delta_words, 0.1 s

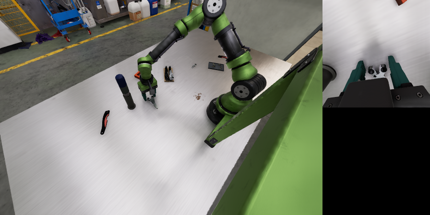R -72 520 412, 0 100 -1, 86 0 52, 52. Camera 532, 0 84 54, 100 0 0

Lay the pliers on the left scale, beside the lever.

R right 1 near 1 close 40
